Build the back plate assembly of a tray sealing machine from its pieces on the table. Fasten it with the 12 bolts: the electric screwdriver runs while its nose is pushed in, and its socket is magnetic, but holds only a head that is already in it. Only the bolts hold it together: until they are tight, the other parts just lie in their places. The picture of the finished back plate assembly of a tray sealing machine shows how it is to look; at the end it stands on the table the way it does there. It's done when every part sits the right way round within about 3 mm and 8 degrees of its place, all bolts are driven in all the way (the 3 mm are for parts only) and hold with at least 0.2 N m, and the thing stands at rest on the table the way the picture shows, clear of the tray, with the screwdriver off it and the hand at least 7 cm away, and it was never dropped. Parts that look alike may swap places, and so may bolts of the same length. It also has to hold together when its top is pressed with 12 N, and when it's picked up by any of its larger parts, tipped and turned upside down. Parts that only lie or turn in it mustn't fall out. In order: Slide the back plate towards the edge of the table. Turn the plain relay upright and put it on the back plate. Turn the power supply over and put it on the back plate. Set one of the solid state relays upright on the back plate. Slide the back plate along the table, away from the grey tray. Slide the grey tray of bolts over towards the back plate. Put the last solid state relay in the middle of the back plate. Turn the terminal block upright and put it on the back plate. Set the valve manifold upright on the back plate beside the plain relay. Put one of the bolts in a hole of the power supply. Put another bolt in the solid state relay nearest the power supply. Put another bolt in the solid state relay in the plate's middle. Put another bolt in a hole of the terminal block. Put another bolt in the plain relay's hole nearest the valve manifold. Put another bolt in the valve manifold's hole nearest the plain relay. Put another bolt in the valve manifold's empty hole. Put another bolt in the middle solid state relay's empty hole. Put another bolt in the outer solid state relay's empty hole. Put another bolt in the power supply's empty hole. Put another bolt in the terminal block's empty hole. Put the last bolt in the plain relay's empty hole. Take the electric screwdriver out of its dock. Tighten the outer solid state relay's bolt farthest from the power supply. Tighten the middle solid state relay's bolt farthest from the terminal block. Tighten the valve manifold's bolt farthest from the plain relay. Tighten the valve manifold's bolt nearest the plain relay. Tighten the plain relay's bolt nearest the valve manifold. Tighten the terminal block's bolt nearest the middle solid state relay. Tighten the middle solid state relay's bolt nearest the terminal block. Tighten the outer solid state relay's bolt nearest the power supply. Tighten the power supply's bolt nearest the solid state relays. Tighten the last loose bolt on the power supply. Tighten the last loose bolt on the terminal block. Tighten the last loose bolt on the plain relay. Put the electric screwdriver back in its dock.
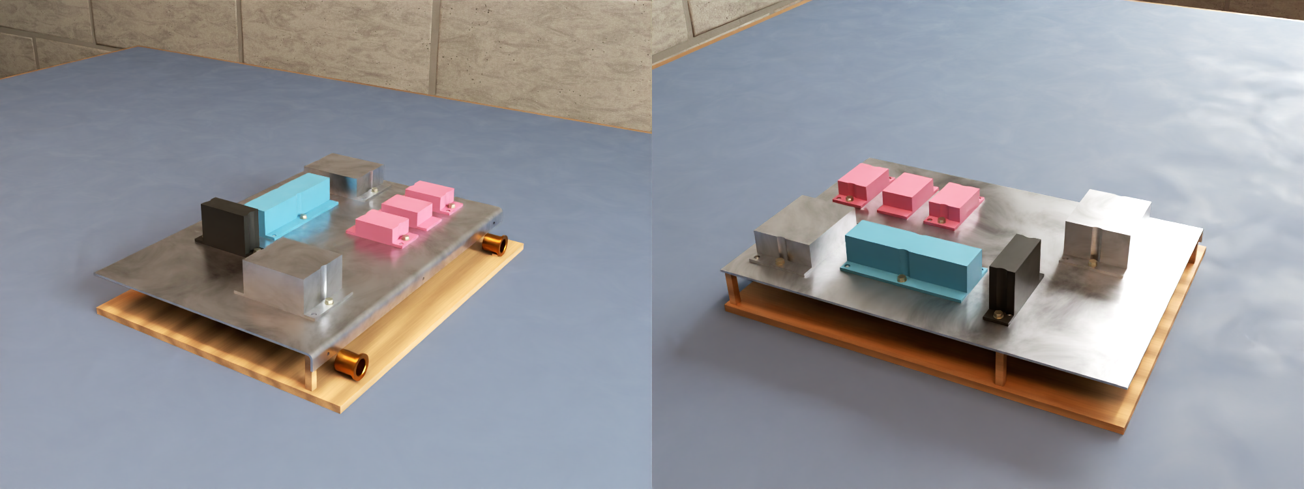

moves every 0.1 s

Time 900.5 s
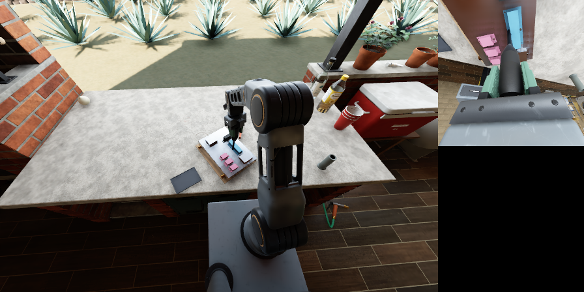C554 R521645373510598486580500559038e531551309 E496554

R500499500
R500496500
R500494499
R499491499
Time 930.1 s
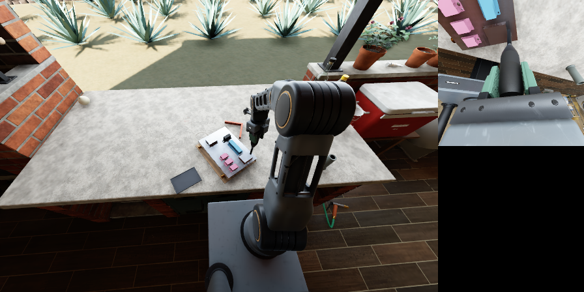C554 R546643362510598485580501559037e540545300 E496554

R500503499
hold
hold
R500503500
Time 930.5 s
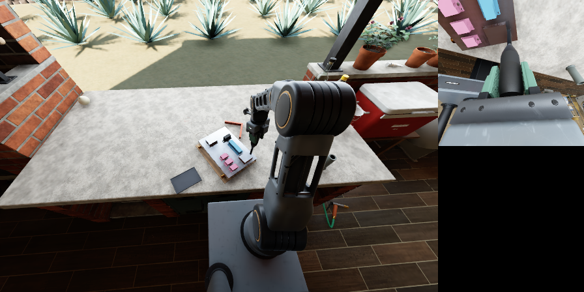C554 R546643362510598486580500559037e540545300 E496554

hold
hold
R500503500
hold
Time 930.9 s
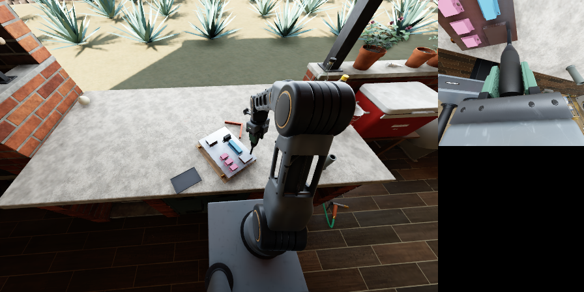C554 R546644362510598486580501559037e540545300 E496554

R500504500
hold
hold
hold
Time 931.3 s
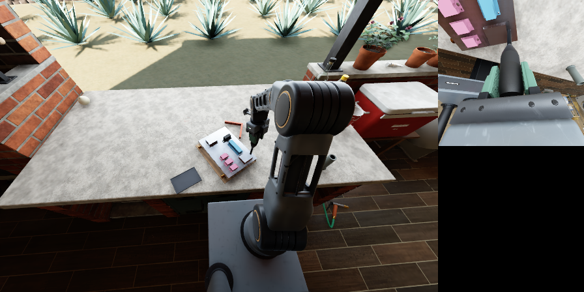C554 R546644362510598485580501559037e540546301 E496554

hold
hold
hold
R501504500
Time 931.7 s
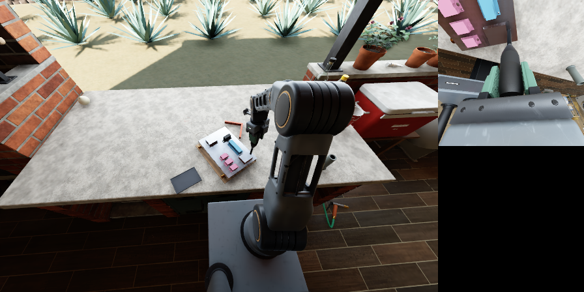C554 R546644362510598485580501559037e540546301 E496554

hold
hold
hold
hold
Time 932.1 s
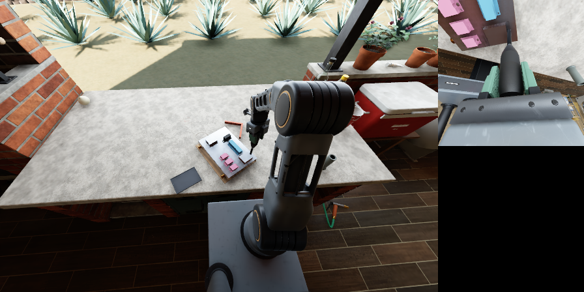C554 R546644362510598485580501559037e540546301 E496554

hold
R500504500
hold
hold
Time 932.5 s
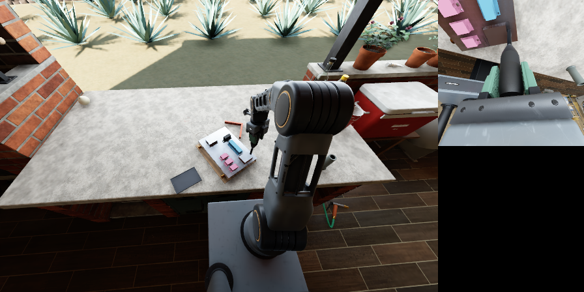C554 R546644362510598485580501559037e540546301 E496554

hold
hold
hold
hold
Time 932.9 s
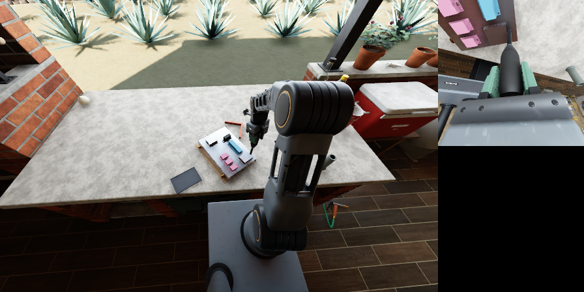C554 R546645362510598485580501560037e540546301 E496554

R500504500
hold
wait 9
R500502500
R500501500
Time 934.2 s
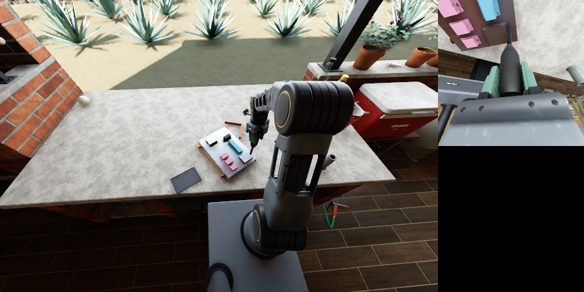C554 R546645362510598485580501559037e540546301 E496554

R500498499
R500495500
R501493500
R502490501
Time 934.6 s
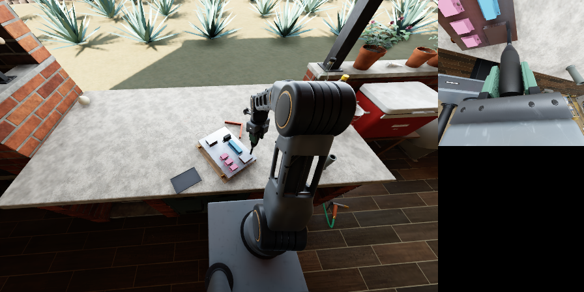C554 R546643362510598486580501559037e540545300 E496554

R502490501
R501492501
R500493501
R499493501
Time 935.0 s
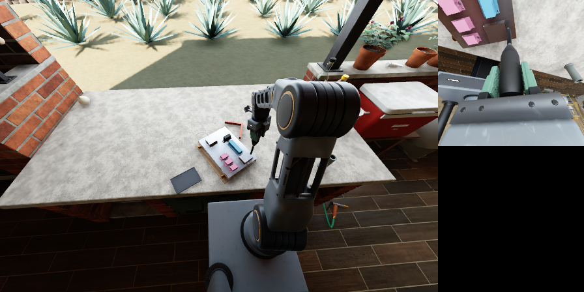C554 R547640362510598486580501559037e541545298 E496554

R495491504
R491488509
R485488515
R479490520
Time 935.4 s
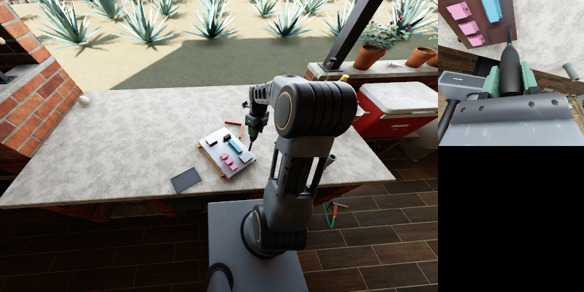C554 R543635366510598486581501559037e539545299 E496554

R475496523
R474502523
R478507519
R484509514
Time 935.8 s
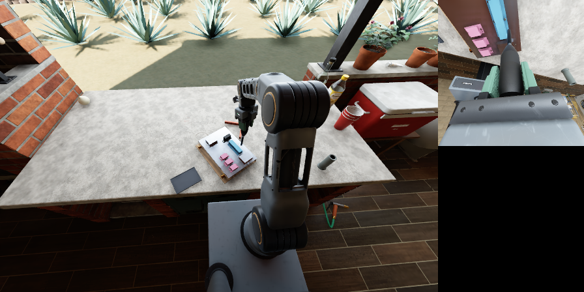C554 R533635375510598485580501559037e535550307 E496554

R491508508
R496506504
hold
hold
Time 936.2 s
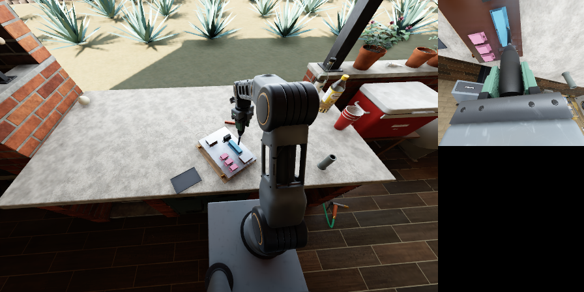C554 R529639378510598486580501559037e534552310 E496554

hold
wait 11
R500500500
R498502500
R497504500
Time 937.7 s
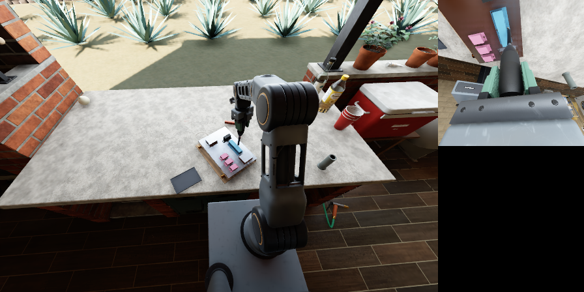C554 R529640378510598485580501559037e534552310 E496554

R498504500
R500504500
R500504500
R500504500
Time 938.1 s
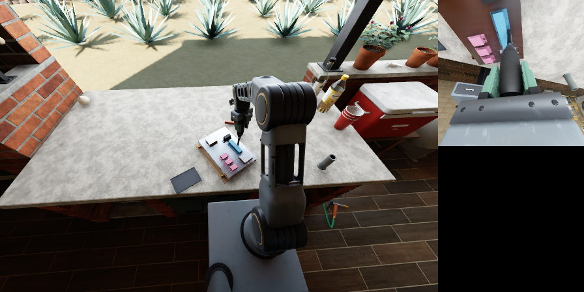C554 R529642378510598486580501559037e534553311 E496554

R500504500
R500504500
R500505499
hold
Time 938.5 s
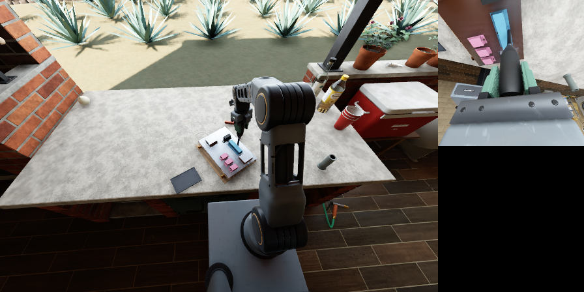C554 R529643378510598486580501559037e534553312 E496554

R500503500
R500504500
hold
hold
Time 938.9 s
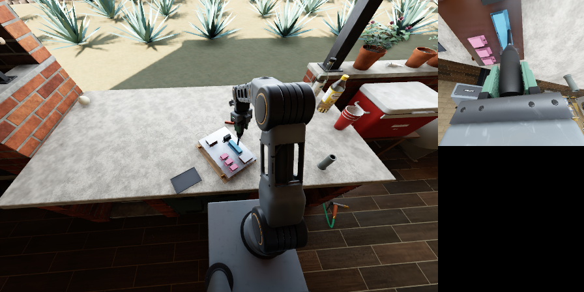C554 R529643378510599486580501559037e534553312 E496554

R501503500
R501504500
hold
R500504500
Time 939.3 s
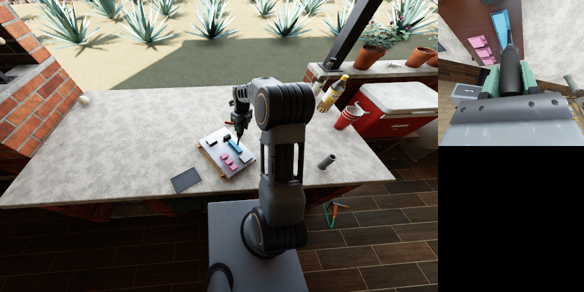C554 R529644378509599486580501559037e534553312 E496554

hold
hold
R501504499
hold
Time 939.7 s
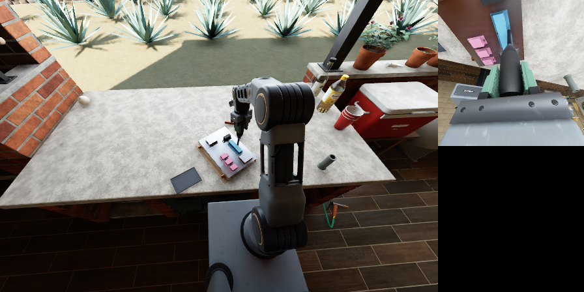C554 R529644378509599486580501559037e534553312 E496554

hold
hold
hold
R501504500
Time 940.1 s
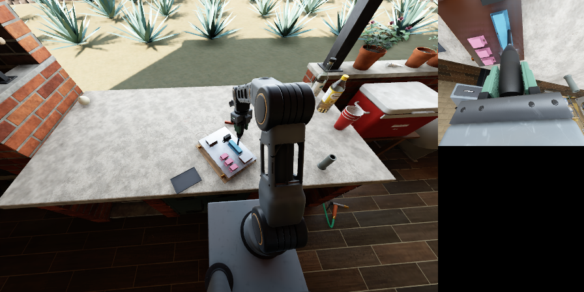C554 R529644378509599486580501559037e534553312 E496554

hold
R500504500
hold
hold
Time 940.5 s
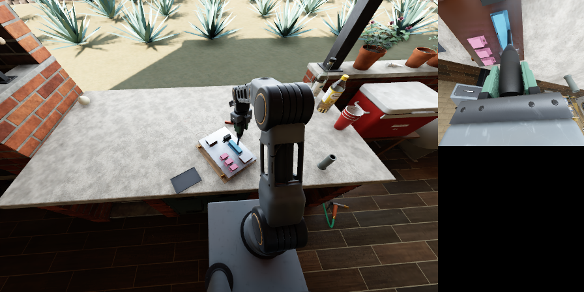C554 R528644378510598486580501559037e534554312 E496554

R501504500
hold
hold
R501504499
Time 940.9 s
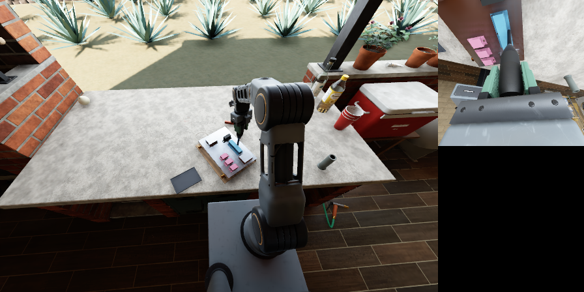C554 R529644378509598486580501559037e534554312 E496554

hold
hold
R500504500
hold
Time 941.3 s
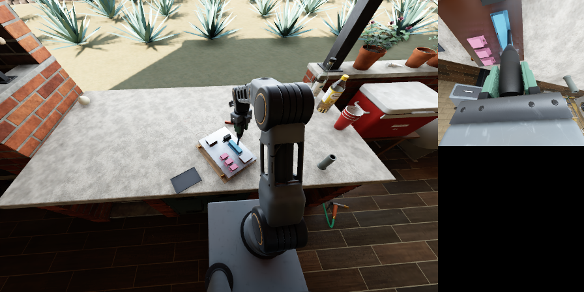C554 R528645378510598486580501560037e534554312 E496554

hold
R501504500
hold
hold
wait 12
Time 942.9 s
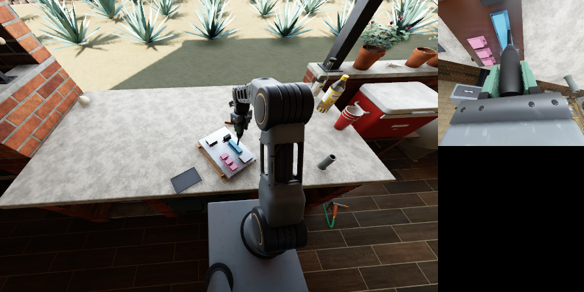C554 R529645378510598486580501559037e534554312 E496554

hold
R501502499
R501499499
R501497500
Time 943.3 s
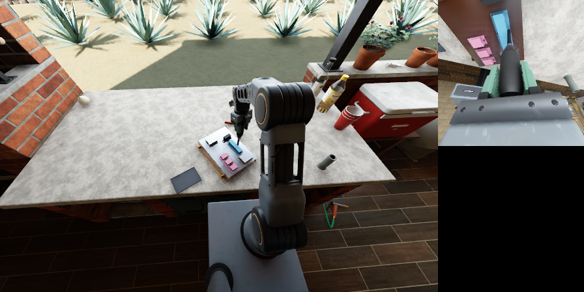C554 R529644378509599486580501559037e534553312 E496554

R501495500
R501492500
R502489500
R502491501
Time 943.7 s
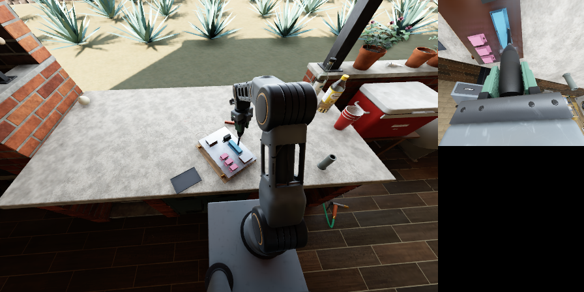C554 R529641378510598486580501559037e534553311 E496554

R501493502
R500492501
R499487501
R498481503
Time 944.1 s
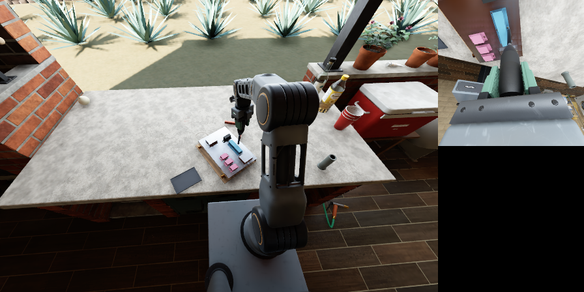C554 R529638378510598486580501559037e534552310 E496554

R495479509
R492481516
R487488524
R484495530
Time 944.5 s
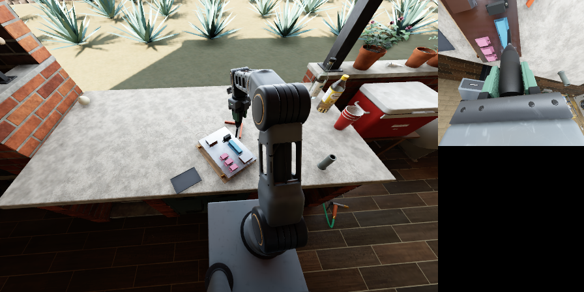C554 R524630387510598485580501559037e532554313 E496554

R485505528
R488512523
R492515515
R496517507
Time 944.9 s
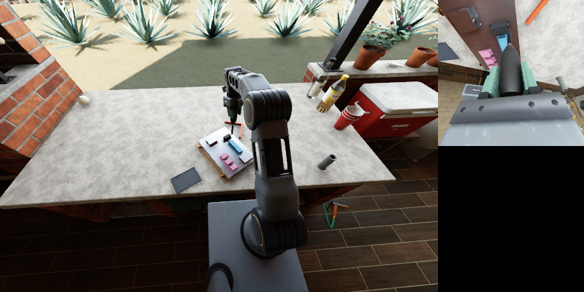C554 R520634395510598485580501559037e530564322 E496554

R499514502
R500508500
R500503500
hold
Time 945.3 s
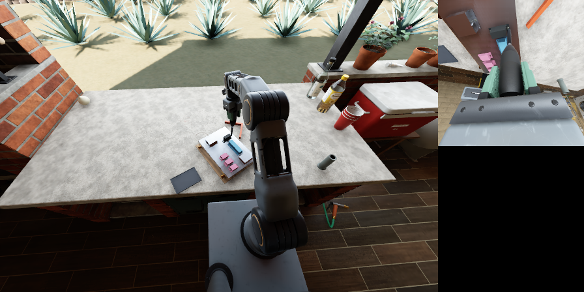C554 R520639396510598486580501559037e529565323 E496554

hold
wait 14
R499501499
R497504499
R497505500
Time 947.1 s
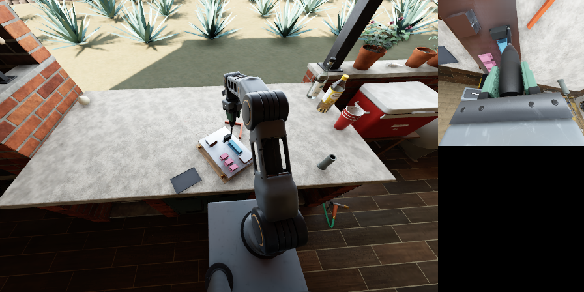C554 R519640396510598486580501559037e529565323 E496554

R499505500
R500504500
R500504500
R500504500
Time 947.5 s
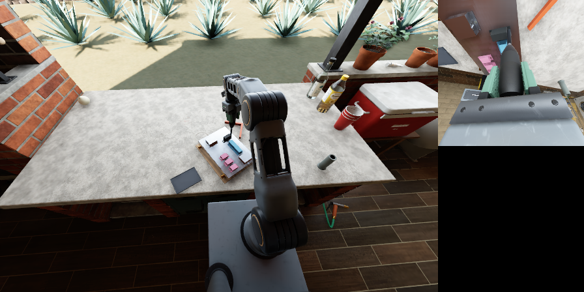C554 R519642396510598486580501559037e529566324 E496554

R500506500
hold
hold
hold
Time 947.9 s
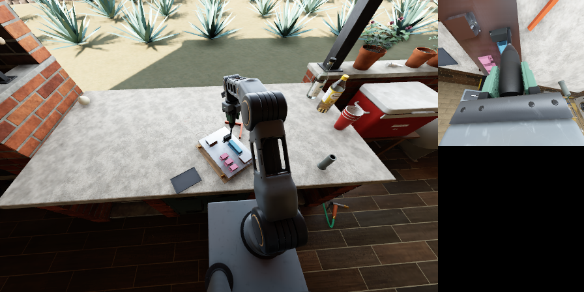C554 R519643396510598486580501559037e529566324 E496554

R501503500
R501504500
hold
R500504500
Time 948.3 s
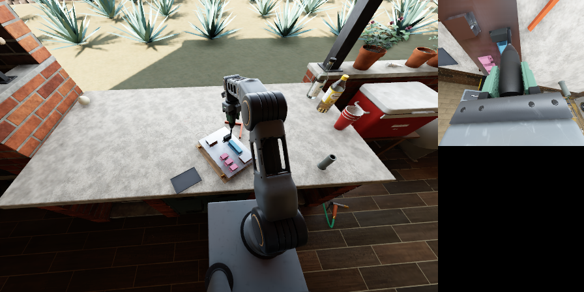C554 R519643396510598486580501559037e529567324 E496554

hold
R500504500
R501505499
hold
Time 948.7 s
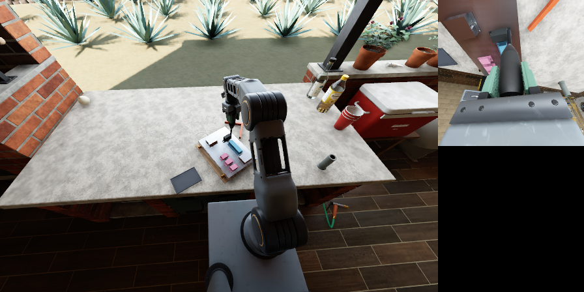C554 R519644396510599486580501559037e529567324 E496554

hold
R500504500
hold
hold
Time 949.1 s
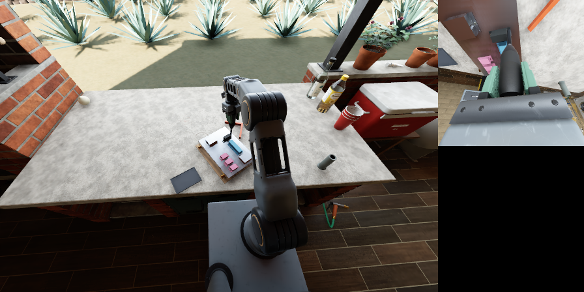C554 R519644396510598486580501559037e529567325 E496554

R501505500
hold
hold
hold
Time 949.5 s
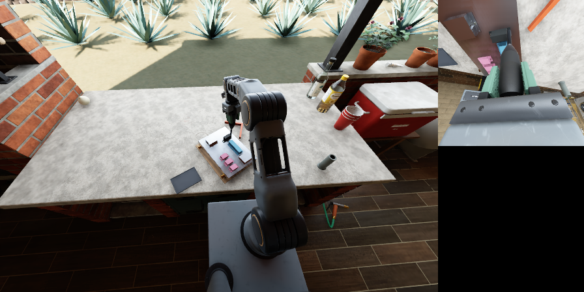C554 R519644396510598486580501559037e529567325 E496554

hold
R500505500
hold
hold
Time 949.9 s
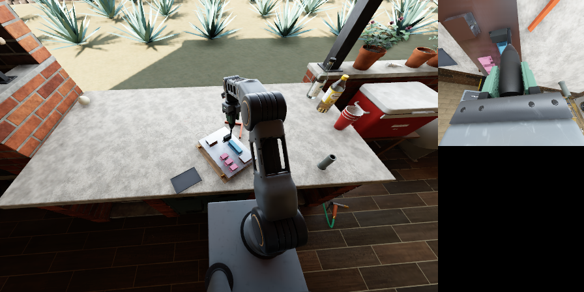C554 R519644396510598486580501559037e528567325 E496554

hold
R501505499
hold
hold
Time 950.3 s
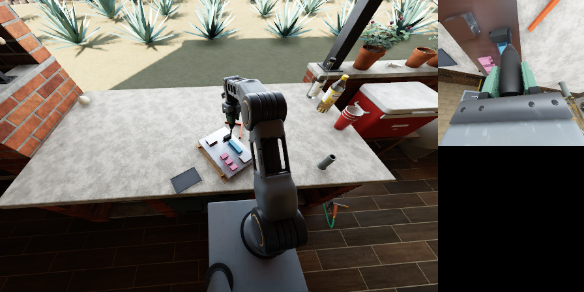C554 R519645396510599486580501559037e529567325 E496554

hold
hold
R500505500
hold
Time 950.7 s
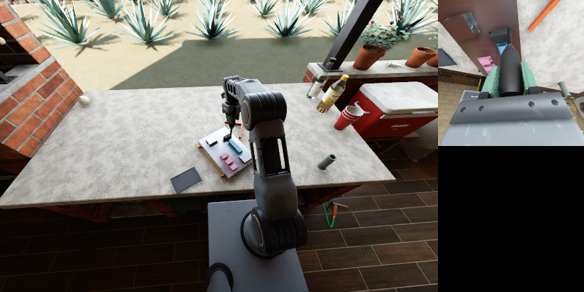C554 R519645396510599486580501560037e528567325 E496554

hold
R501505500
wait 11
R500503500
R500501500
R501498499
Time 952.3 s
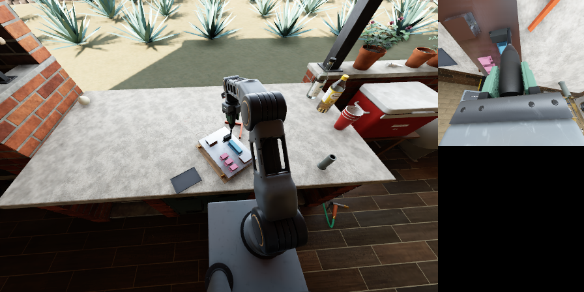C554 R519644396510598486580501559037e528567325 E496554

R501496499
R501494500
R501490501
R502489501
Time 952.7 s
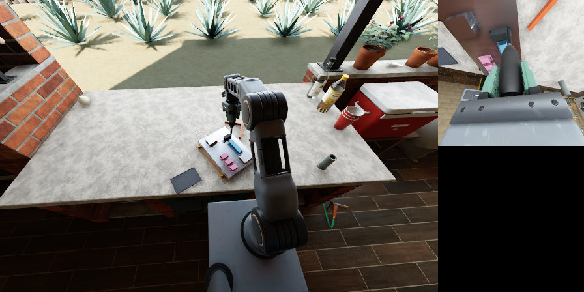C554 R519643396510598485580501559037e529566324 E496554

R502493501
R503495500500501500500
R508493497500502500500
R515491493500503500500
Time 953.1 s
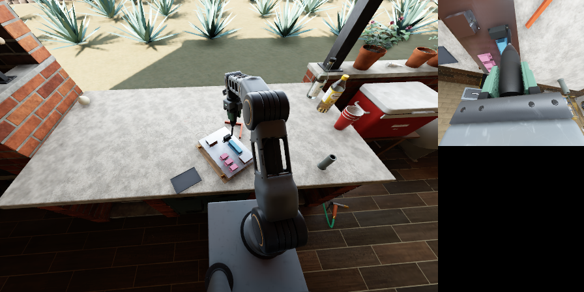C554 R521639395510598485581501558037e530565323 E496554

R524491490500505500500
R533490488500507500500
R539490487500508500500
R540490485500508500500
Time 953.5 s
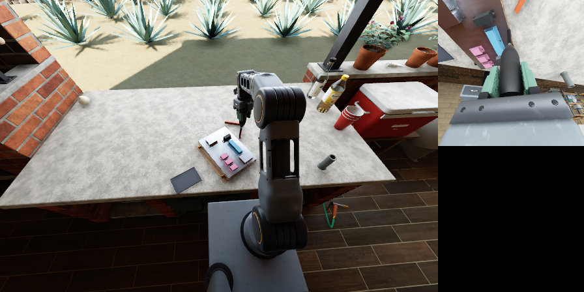C554 R534636391508599485587501550037e536559318 E496554

R540490485500508500500
R540490485500508500500
R540490485499508499500
R540490485499508499500
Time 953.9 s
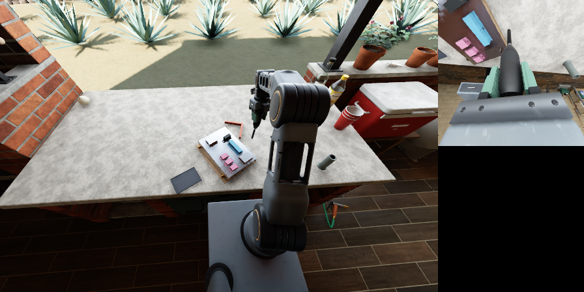C554 R552632384506598484592501539037e543554313 E496554

R540490485500508500500
R540490484500508500500
R539490484500508500500
R539490486500508500500
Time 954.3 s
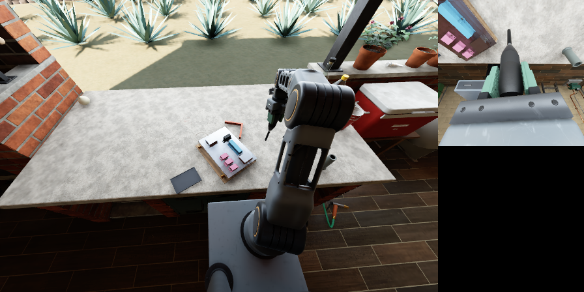C554 R569628378504598483596501527037e550551308 E496554

R540491486500508500500
R541492486500508499500
R541494485500508499500
R540496485500509500500
